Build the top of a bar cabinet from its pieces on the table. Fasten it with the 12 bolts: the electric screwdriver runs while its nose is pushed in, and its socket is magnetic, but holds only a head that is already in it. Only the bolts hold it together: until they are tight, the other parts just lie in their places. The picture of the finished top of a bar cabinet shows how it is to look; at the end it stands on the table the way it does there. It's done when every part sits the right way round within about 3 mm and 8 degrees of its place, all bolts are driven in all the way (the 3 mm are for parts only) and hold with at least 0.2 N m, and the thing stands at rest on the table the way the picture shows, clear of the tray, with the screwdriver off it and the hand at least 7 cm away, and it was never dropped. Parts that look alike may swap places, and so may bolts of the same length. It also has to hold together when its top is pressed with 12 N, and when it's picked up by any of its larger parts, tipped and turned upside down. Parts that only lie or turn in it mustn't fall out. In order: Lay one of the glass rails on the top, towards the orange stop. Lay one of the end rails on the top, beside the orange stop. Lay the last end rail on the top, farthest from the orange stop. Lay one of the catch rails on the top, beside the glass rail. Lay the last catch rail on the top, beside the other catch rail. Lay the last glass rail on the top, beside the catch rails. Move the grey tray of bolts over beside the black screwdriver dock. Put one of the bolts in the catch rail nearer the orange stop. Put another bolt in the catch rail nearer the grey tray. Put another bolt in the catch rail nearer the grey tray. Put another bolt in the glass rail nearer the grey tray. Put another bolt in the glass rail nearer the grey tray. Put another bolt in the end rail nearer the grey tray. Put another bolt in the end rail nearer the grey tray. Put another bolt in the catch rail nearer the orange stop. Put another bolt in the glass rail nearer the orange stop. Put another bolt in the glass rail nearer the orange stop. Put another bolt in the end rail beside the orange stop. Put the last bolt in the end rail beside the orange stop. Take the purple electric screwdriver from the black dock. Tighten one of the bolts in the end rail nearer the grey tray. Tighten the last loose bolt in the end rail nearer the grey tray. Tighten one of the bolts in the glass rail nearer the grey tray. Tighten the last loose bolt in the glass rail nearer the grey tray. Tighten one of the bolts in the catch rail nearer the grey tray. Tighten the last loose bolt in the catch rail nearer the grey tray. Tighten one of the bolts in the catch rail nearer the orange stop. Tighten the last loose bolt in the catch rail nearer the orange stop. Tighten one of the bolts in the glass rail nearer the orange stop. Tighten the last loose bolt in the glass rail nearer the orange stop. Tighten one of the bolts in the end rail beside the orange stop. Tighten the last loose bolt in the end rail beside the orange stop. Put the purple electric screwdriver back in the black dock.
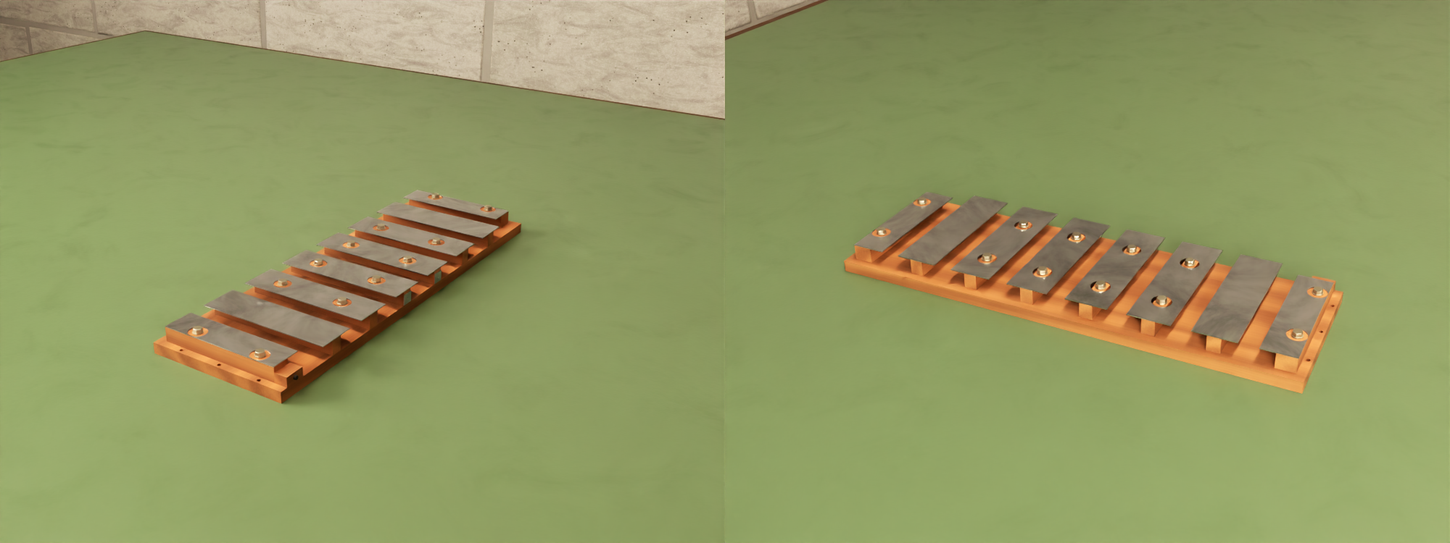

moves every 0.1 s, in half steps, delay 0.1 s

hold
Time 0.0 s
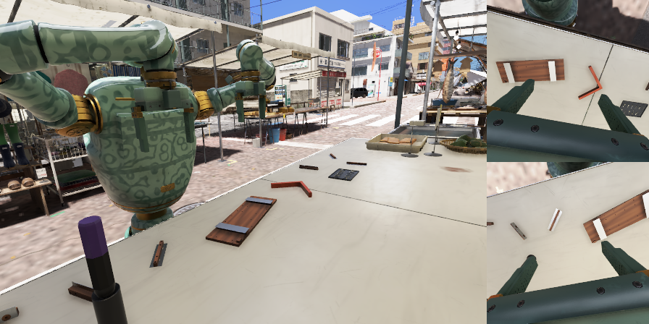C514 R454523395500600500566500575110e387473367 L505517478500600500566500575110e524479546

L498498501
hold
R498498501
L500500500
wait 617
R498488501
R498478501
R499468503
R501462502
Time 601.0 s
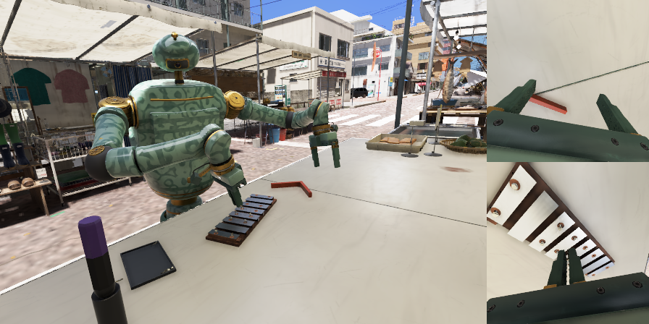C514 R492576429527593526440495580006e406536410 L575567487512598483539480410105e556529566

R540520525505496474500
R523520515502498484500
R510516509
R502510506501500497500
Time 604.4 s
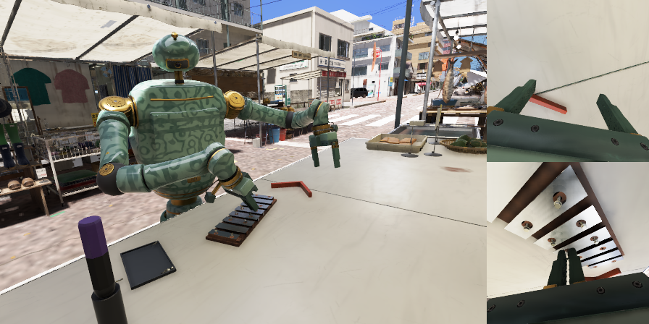C514 R502584435544584531437504578006e406547417 L575567487512598483539480410105e556529566

hold
hold
hold
hold
hold
hold
hold
R498500501
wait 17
R501498502497500499514
R501498502497500499507
R498500501500500500500
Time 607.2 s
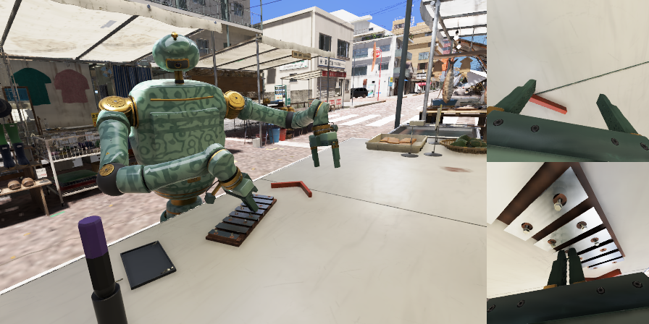C514 R502584435545584530437505578019e406547417 L575567487512598483539480410105e556529566

R498500501
R500498500
R500492500
R497486499
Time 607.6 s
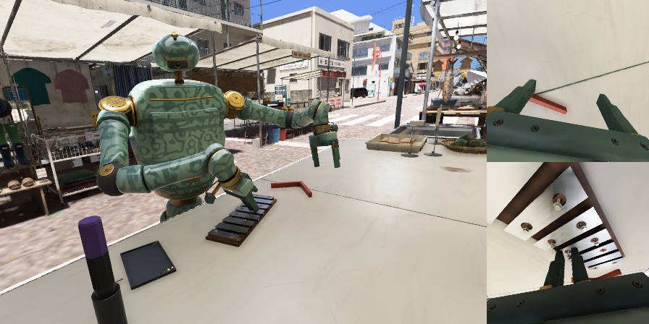C514 R502584435545584531437505578013e406547417 L575567487512598483539480410105e556529566

R490478497498498501500
R480474493497498503497
R464476484496498506507
R447478476492496507505
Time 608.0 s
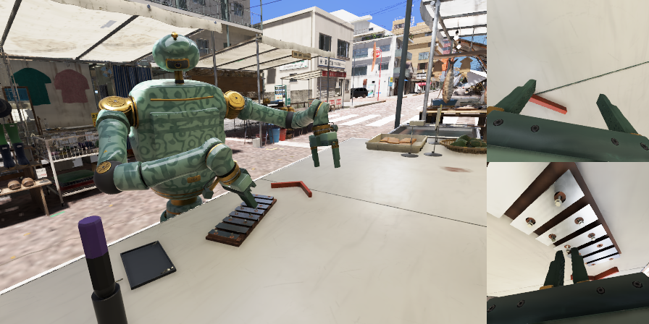C514 R499579434543585530437505577010e403544414 L575567487512598483539480410105e556529566

R432484469489492511500
R420492465489492515500
R414496463489492515500
R414500463489492515494
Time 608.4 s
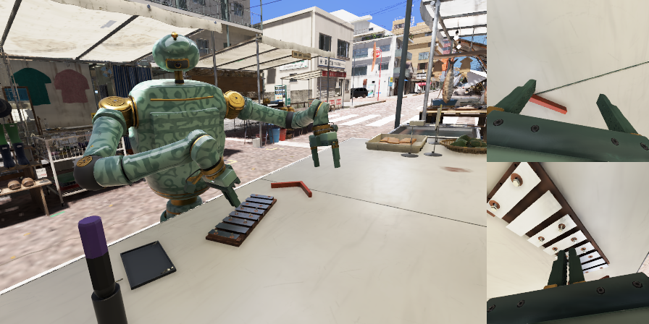C514 R483576427534591524433506574006e392538408 L575567487511598483539480410105e556529566

R414504461487492516500
R415506458487490516500e443484492
R415506458489490515500
R414510461489492515500
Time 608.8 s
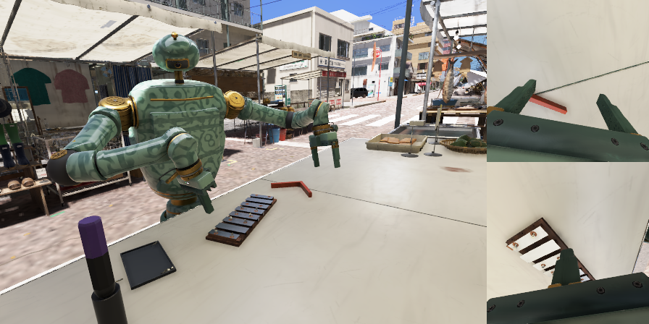C514 R464577418523596517428506569000e379534406 L575567487512598483539480410105e556528566

R414514463489492515500
R417516464490492517500
R422518466489492515500
R433520471490492513500
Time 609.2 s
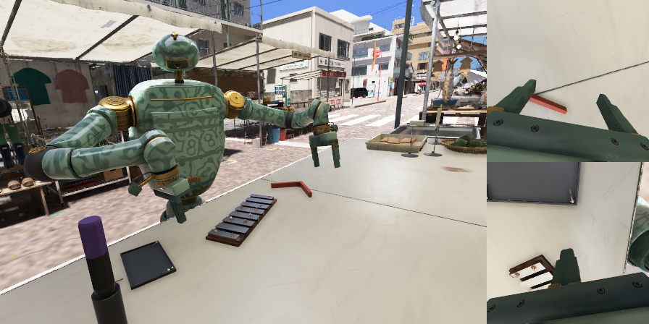C514 R448580410513599510424503565000e369531406 L575567487512598483539480410105e556528566

R448520477494496511500
R466518483497498508500
R484514491
R495510498
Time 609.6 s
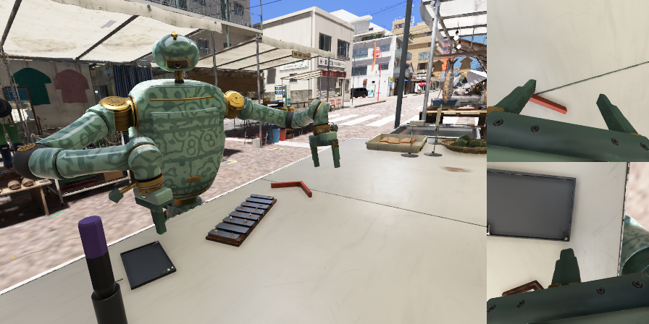C514 R436584405505600506421500562000e362530408 L575567487512598483539480410105e556528566

R500506500498500501500
hold
hold
hold
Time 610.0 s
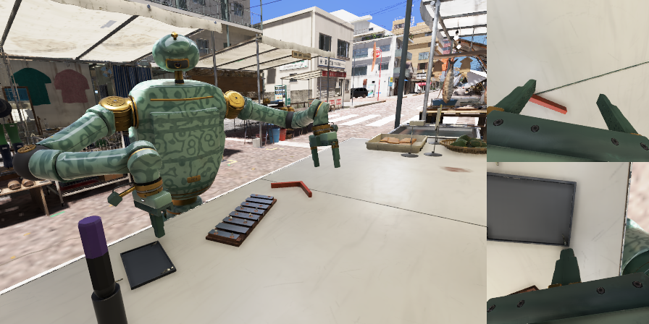C514 R436586405505600505421501561000e362531408 L575567487512598483539480410105e556528566

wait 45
R498500501500498500500
R498504501500496500500
R500508500
R500508500502498499500
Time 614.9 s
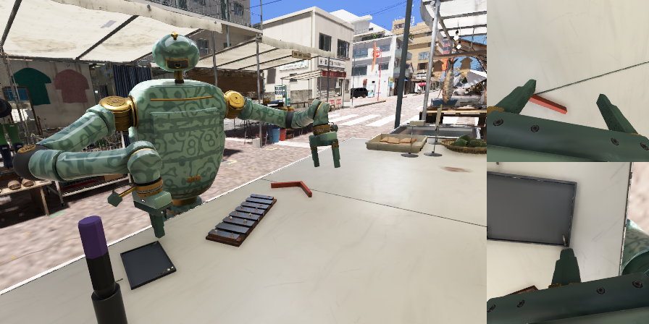C514 R436586405504600505420501560000e362531408 L575567487512598483539480410105e556528566

R498508501
R498506501
R500504500
hold
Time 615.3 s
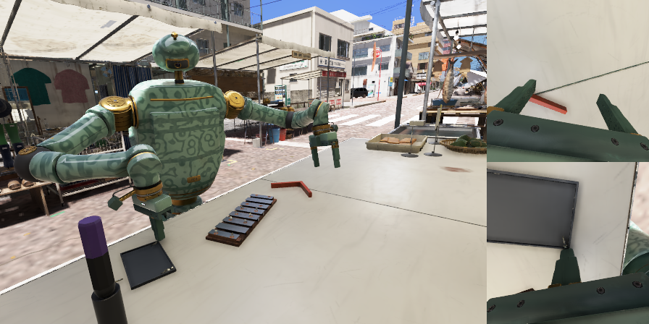C514 R436588404505600506420500560000e362532409 L575567487512598483539480410105e556528566

hold
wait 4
R500500500498500501500
R499500498
R497500497500498500500
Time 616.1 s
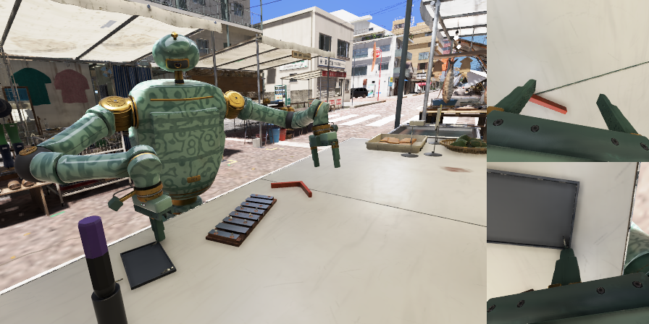C514 R436588404504600505420500560000e362532409 L575567487512598483539480410105e556528566

R494500491500496500500
R492500490500496500500
R491500488500496500500
R489500489500496500500
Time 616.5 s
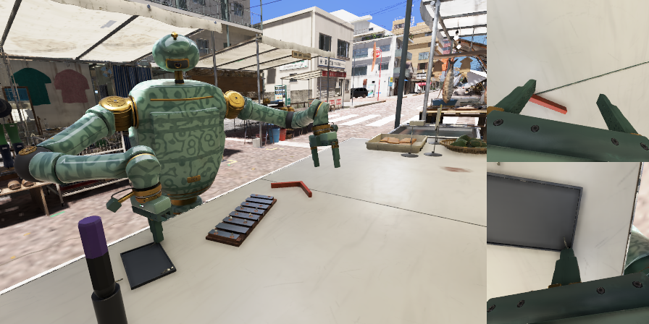C514 R435588403504600506418500557000e361532409 L575567487512598483539480410105e556528566

R489500489498494501500
R491500488
R492500490500496500500
R492500490500494500500
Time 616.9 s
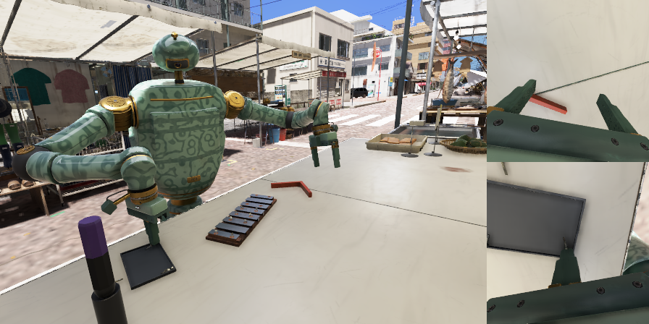C514 R433588400504600505416500555000e360532409 L575567487512598483539480410105e556528566

R491500488500494500500
R491500488500496500500
R492498490500496500500
R494498490500494500500
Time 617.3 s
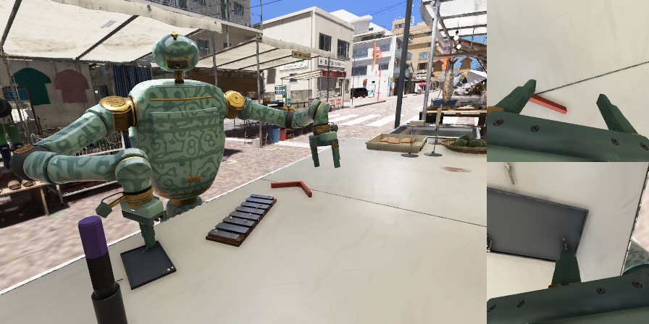C514 R431589397504600506414500551000e359531409 L575567487512598483539480410105e556528566

R494498490
R494498491500496500500
R496498495
hold
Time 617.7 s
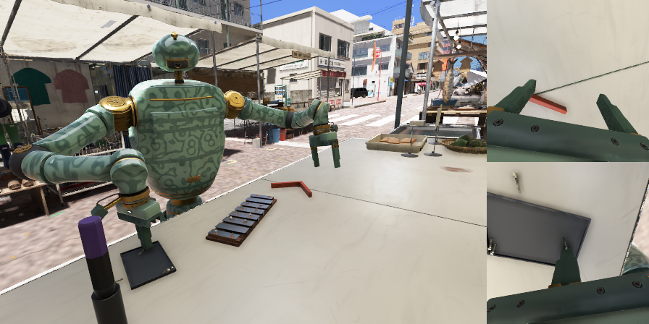C514 R430588395503600506412500548000e358531409 L575567487512598483539480410105e556528566

R501494502496500501500
R501490502491500504514
R497490499480500510508
R496494495470500516510
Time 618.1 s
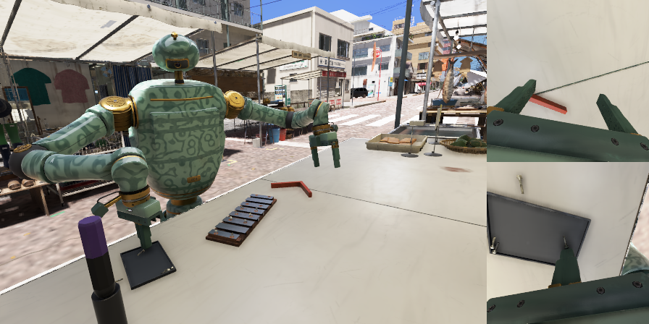C514 R430587395501600501412500548013e359530409 L575567487512598483539480410105e556528566

R497496493465500520500
R497496493463500521503
R494496491462500519500
R495498493462500519500
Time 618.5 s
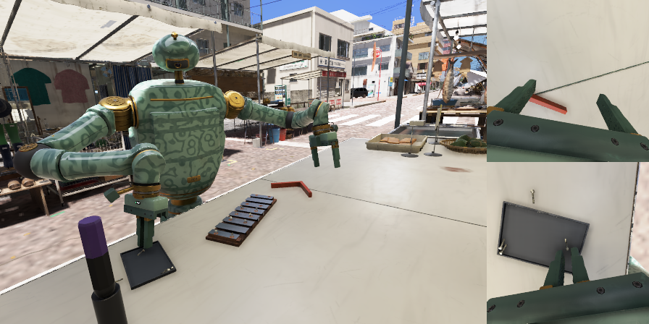C514 R429586394486596474412500548013e365530407 L575567487512598483539480410105e556528566

R495498493461500522500
R495498493461500522500
R496498495463500521500
R497498497465500520500e558484488
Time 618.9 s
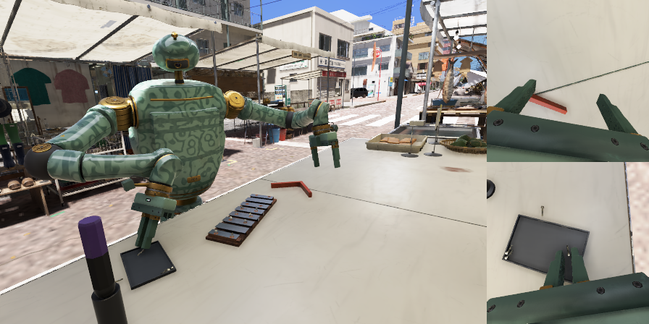C514 R428586392474583451412501548013e372530406 L575567487512598483539480410105e556528566

R499496496470500516500e558468488
R499496496477500513500e549466489
R497496499486500508500
hold
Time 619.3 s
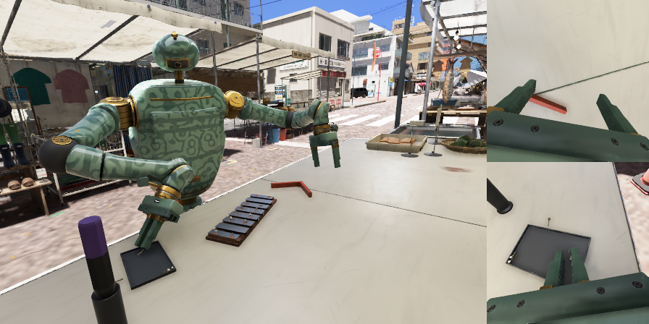C514 R428585391464565433412500547013e385524403 L575567487512598483539480410105e556529566

hold
hold
hold
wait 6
R499504503e504494500
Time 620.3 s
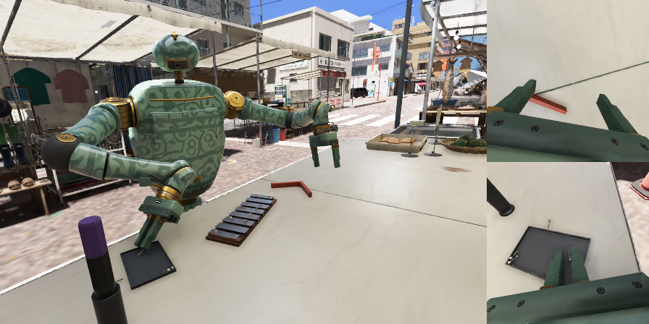C514 R428585391464564432412500547013e385524403 L575567487512598483539480410105e556529566

R499508503502502499500
R501506502e508494499
R501508502
R500508500
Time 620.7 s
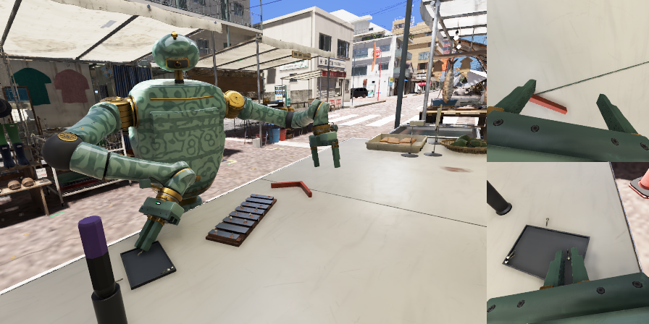C514 R428587391463564433412500548013e387523403 L575567487512598483539480410105e556529566

R498508501
R498498501
hold
hold
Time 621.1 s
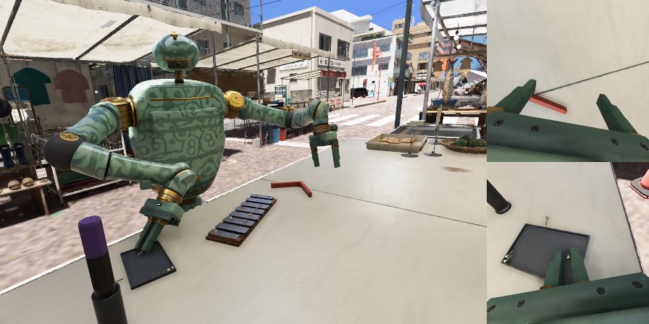C514 R428587391463564433412500548013e387523403 L575567487512598483539480410105e556529566

hold
hold
R500500500
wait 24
R500498500500500500487
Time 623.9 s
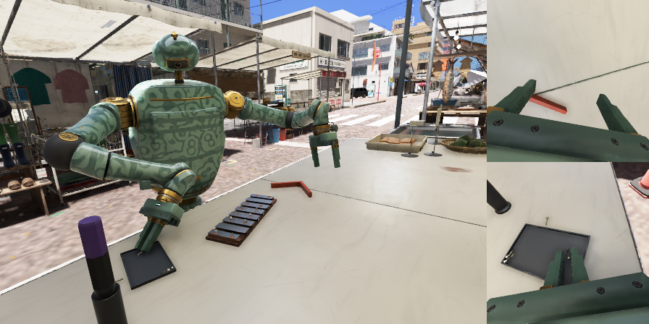C514 R428588391463564433412500548013e387523403 L575567487512598483539480410105e556528566

hold
hold
R499500503
R499496503
R498490501
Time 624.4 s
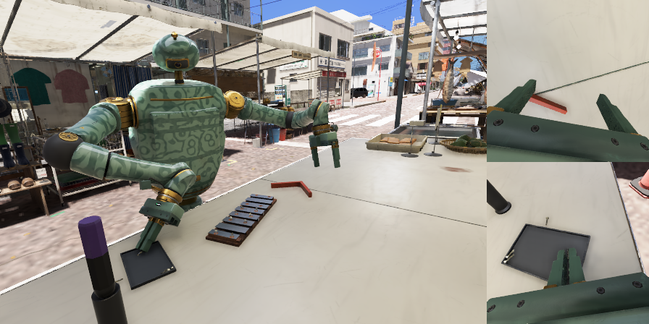C514 R428587391463564433412500548006e387523403 L575567487512598483539480410105e556528566

R501482504502500499500e507472495
R508476510505500496500
R521470520509502490500
R534468532515504483500
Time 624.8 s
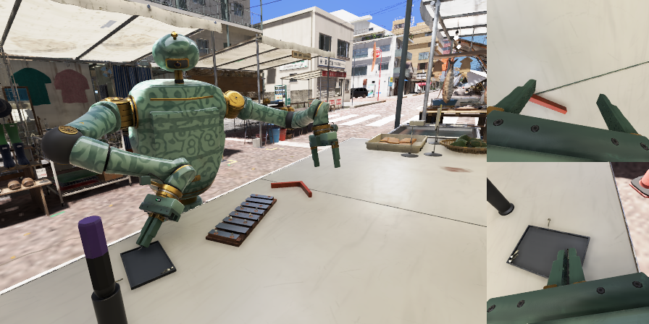C514 R429583393465567435412501548006e388517402 L575567487512598483539480410105e556528566

R548470546521504477500
R563476557527504470500
R574482561531506464500
R578486566535506463500
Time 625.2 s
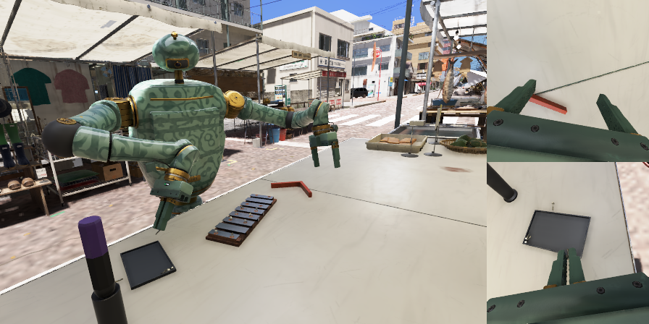C514 R441577403478583448415510552006e390515402 L575567487512598483539480410105e556528566

R579488570537508464500
R581490569538508466500
R581492569538508466500
R579496570540508465500e513546510
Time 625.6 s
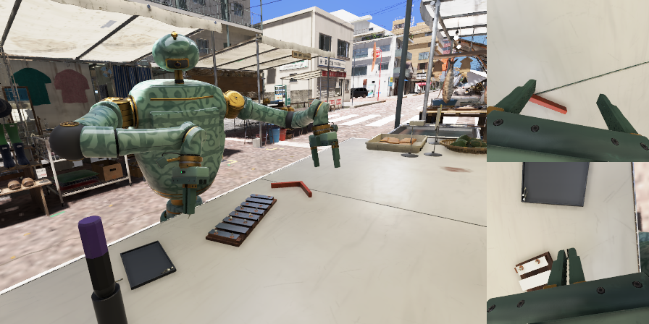C514 R457575417497596471421516560006e393518402 L575567487512598483539480410105e556528566

R580500572541510467500
R582504571541510469500
R582504571542508471500
R580506567545508472500
